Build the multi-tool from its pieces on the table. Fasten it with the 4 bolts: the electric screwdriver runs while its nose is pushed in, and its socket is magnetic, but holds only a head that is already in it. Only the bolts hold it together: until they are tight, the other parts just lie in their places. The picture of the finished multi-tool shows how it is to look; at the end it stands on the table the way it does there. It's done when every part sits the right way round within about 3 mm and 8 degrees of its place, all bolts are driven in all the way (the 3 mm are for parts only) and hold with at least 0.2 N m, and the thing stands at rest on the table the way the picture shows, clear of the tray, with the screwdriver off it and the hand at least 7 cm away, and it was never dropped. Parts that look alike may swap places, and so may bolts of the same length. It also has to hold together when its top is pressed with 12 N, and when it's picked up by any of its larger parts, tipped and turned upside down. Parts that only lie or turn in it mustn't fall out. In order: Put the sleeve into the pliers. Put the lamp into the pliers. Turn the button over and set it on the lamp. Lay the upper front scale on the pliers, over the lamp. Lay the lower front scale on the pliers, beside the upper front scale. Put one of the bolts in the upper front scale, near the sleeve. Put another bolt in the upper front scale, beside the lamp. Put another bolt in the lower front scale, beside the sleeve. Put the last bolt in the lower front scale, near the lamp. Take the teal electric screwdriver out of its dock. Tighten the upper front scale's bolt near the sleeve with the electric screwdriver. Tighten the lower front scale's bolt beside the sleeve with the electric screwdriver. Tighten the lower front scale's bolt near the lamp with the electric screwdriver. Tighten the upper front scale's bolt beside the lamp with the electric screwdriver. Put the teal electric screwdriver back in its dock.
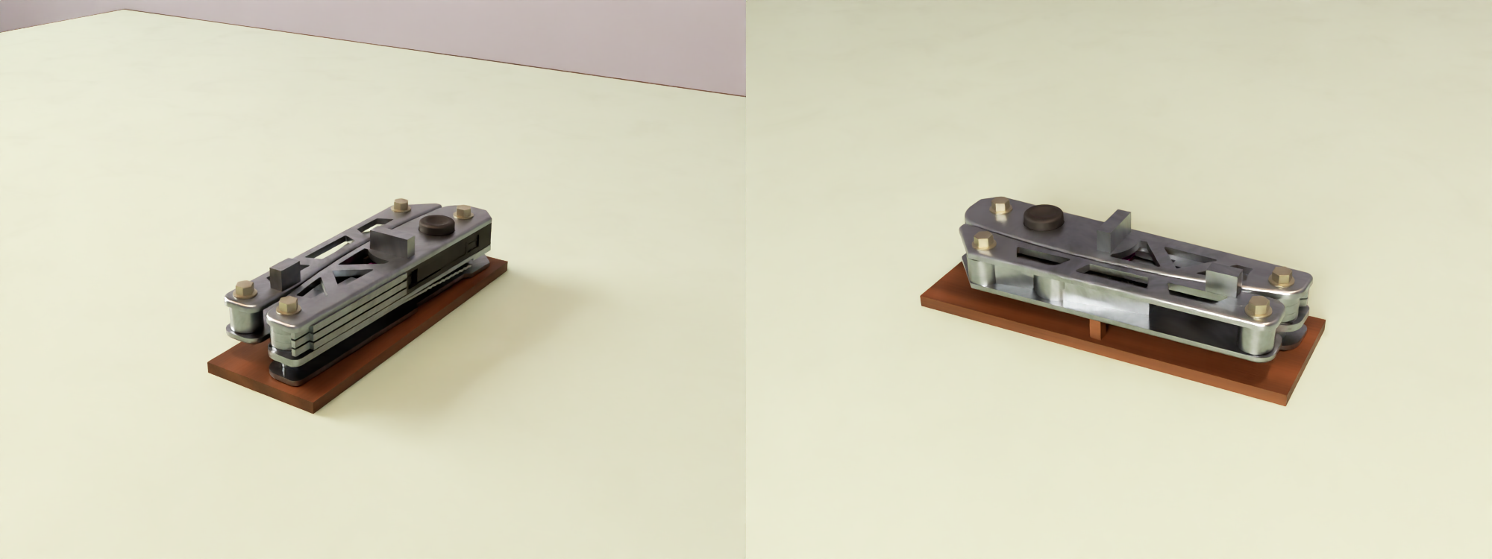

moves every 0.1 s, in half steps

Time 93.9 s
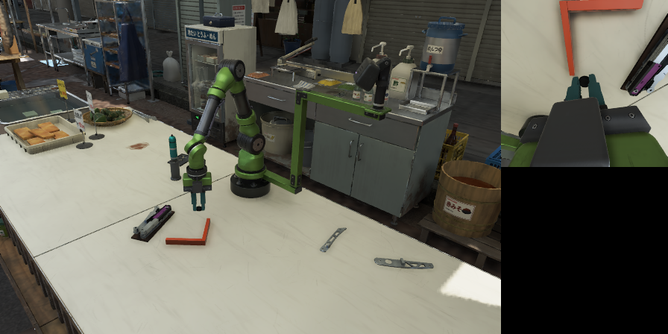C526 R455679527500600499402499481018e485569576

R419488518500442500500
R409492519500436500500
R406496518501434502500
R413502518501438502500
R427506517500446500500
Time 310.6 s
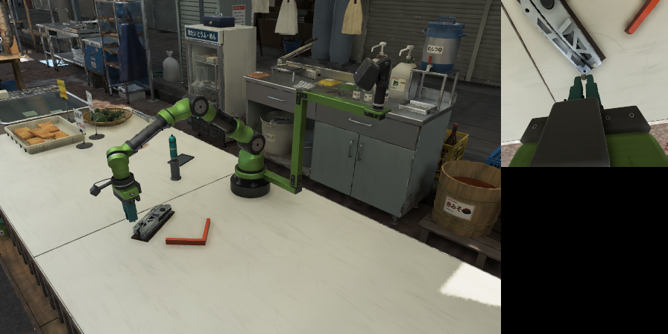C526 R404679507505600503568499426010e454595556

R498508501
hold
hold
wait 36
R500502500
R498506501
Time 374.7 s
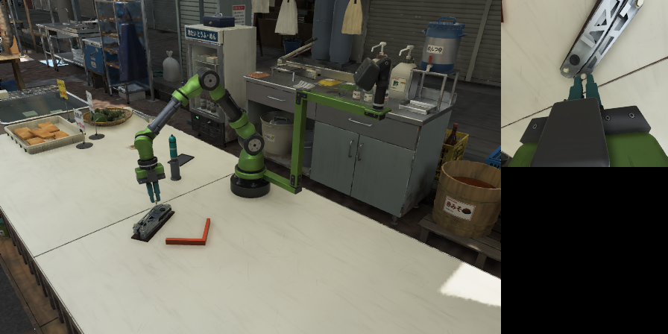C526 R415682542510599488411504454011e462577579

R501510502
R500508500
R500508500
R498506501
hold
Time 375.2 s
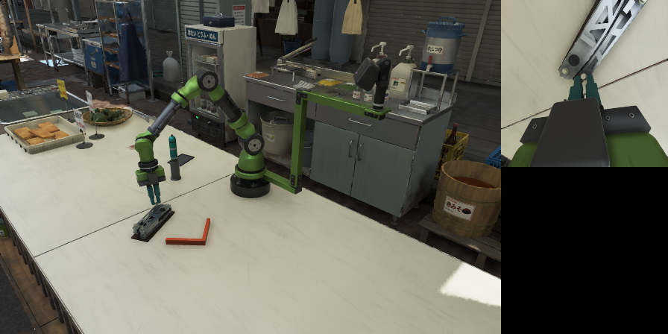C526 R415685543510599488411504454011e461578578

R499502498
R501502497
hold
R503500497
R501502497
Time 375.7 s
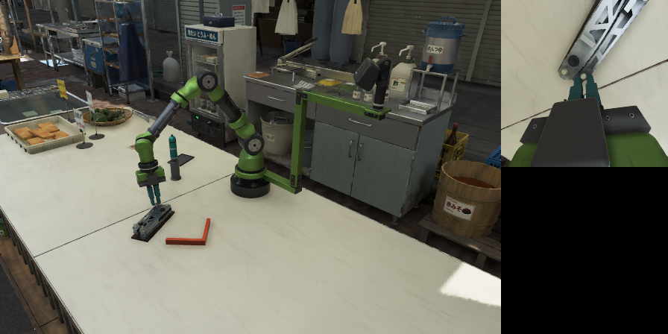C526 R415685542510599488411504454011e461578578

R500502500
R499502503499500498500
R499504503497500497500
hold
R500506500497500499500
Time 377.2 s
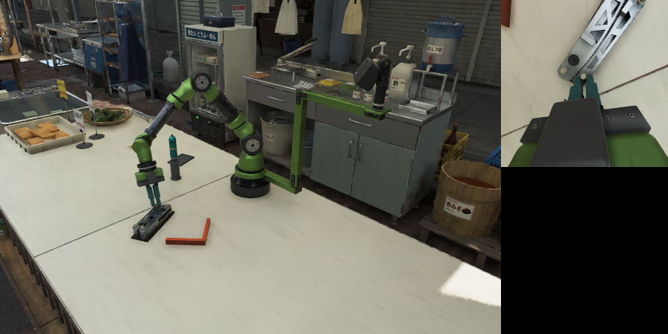C526 R415687543520594471412504453011e455581585

hold
R498500501499500498515
R498500501499500498508
R500500500
hold
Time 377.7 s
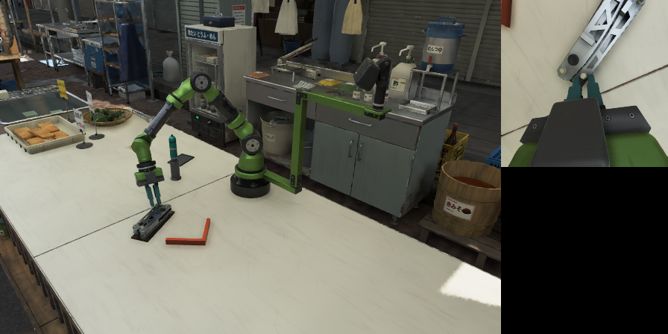C526 R415687543520593470412504453022e455581585

hold
hold
hold
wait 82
R500498500
R500494500
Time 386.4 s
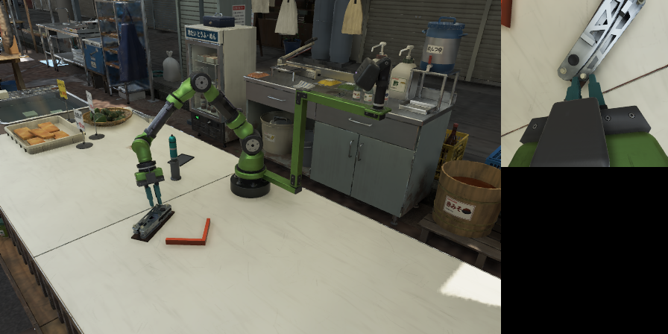C526 R415687543520593470412504453019e455581585

R500486500
R499474503
R498464505501500502500
R501456515503500501500
R504452526504502500529
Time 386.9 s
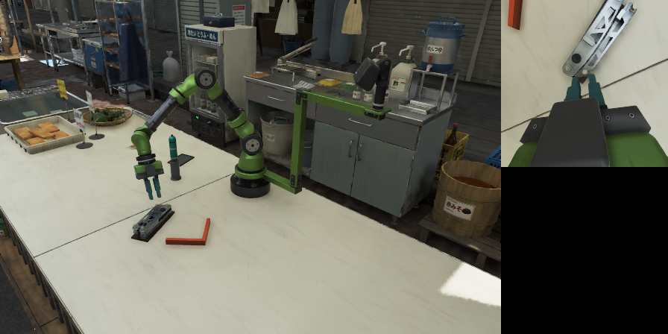C526 R415679544519594471412504453019e460577586

R502454540505504502500
R501458553507506506500
R505460569509506507500
R509458580511506507500
R509454586510508505500
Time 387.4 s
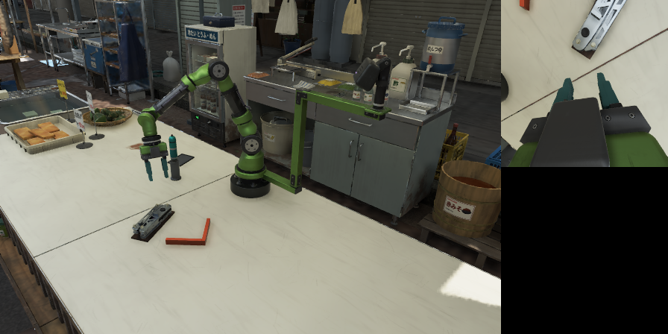C526 R416666561513597477409502459048e473570591

R508454589513508506500
R506454590513508506500
R504454588513508506500
R506454590513508506500
R508456589512508504500
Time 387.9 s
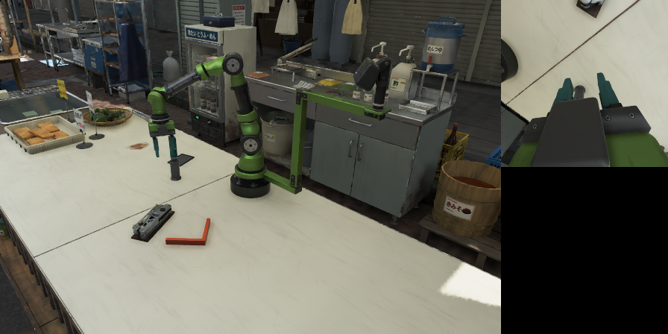C526 R418653586505599488406501466048e486566594

R506458583512508504500
R504460578510508505500
R504466573510506505500
R506472566510506505500
R503482552508504503500
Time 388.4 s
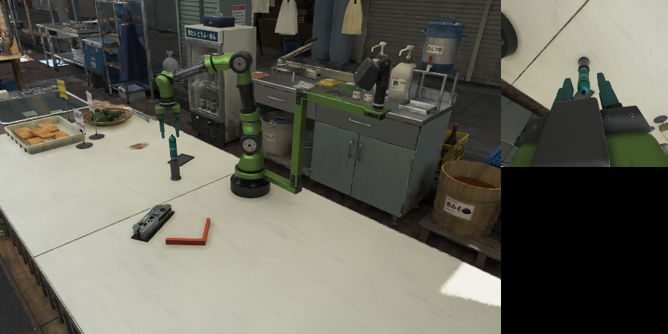C526 R419643607500600497404499473048e493565595

R499492537505502502500
R498502522504502500500
R497506510
R499504503
hold
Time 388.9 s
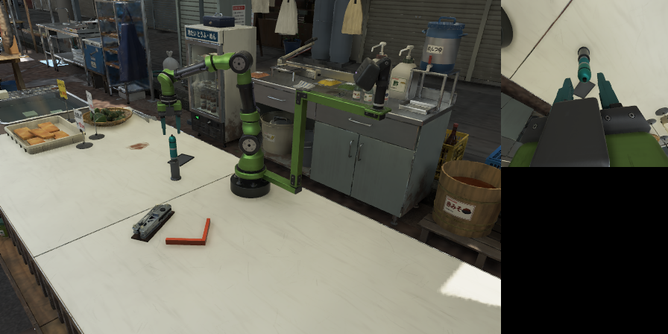C526 R419643613499600500403499474048e492565596

hold
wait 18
R500504500
R498512501
R500524500
R502538499
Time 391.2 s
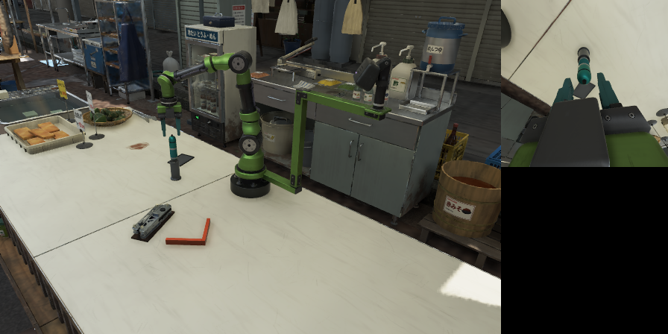C526 R419646613499600500403499474048e491565596

R501544502
R500546504
R497548503
R498548501
R500542500499500498500
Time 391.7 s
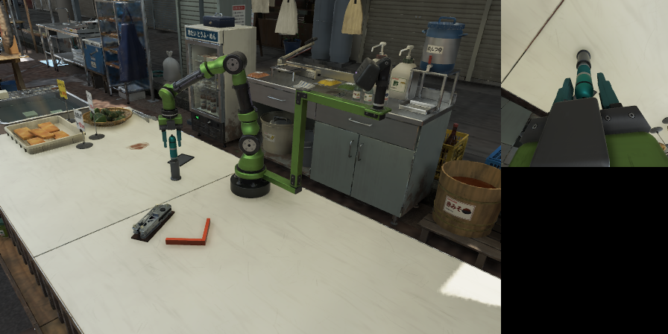C526 R418659613499600500403499474048e486566597

R501536502
R501526502
R502516499
R502508499
R500504500
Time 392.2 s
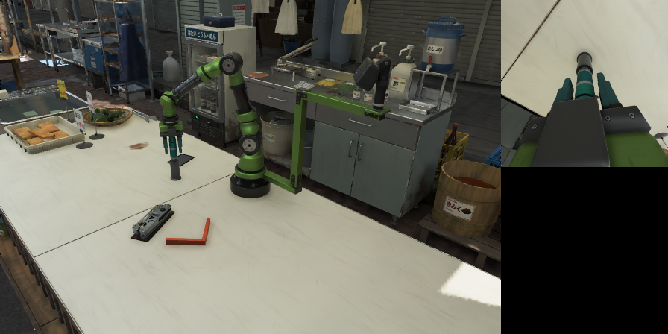C526 R419665613500600500403500474048e483567597

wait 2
R500500500500500500460
R500500500500500500460
R500500500500500500460
hold
R500500500500500500465
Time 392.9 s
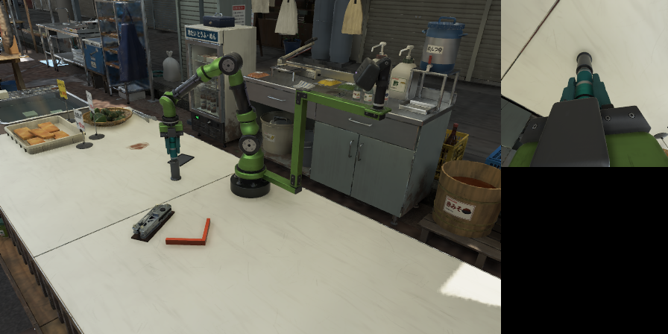C526 R419665613500600500403500474031e483567597

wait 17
R500498500
R500494500
R500484500
R500474500
R500462500
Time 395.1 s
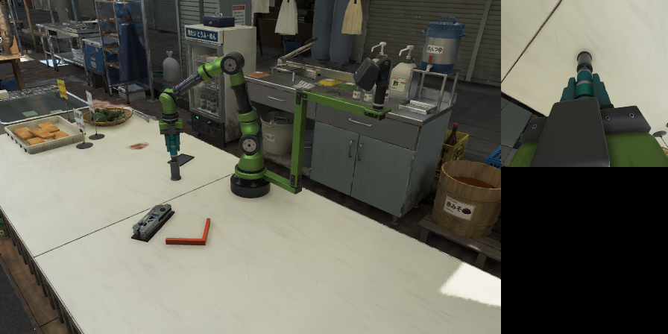C526 R419661613500600500403500474031e484567597

R498450501
R496444501
R498442501
R500442500
R500444500
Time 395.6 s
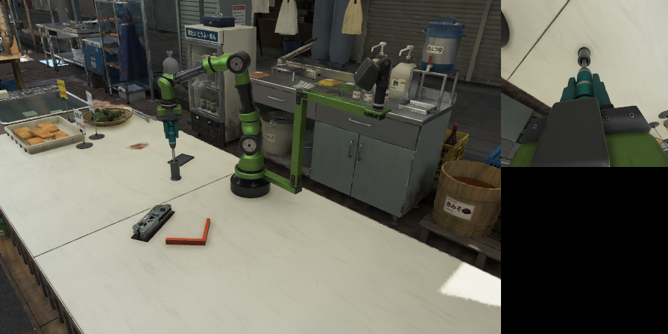C526 R418646613500600500403500474031e490565596

R499448496
R498452490500498500500
R497460475500494500500
R496472456500490500500
R497484441500488500500
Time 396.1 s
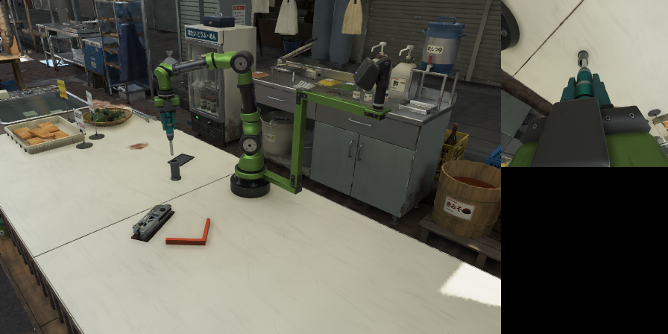C526 R418636606500600500405500469031e493565595

R494492427498484501500
R492500417498482501500
R495506408500480500500
R497510401500478500500
R497512401500478500500
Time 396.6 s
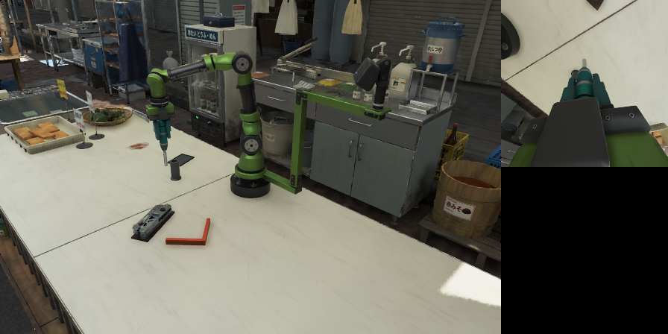C526 R417637581500600500412500452031e493565593

R496512403500478500500
R496510405498478501500
R497506407498480501500
R496506410500480500500
R496506410500480500500
